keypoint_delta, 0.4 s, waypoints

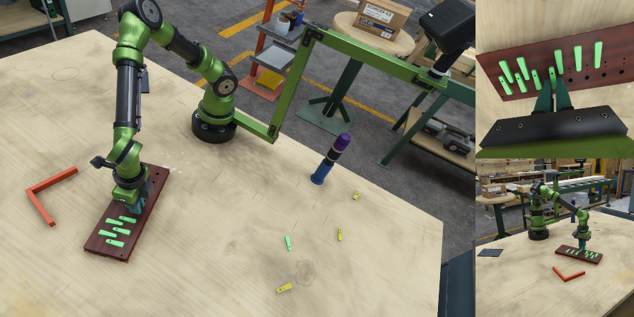R -154 654 367, 1 100 0, 19 0 98, 11. Camera 1460, 13 74 65, 98 -18 0

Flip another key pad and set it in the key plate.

R502508498500501505498501497
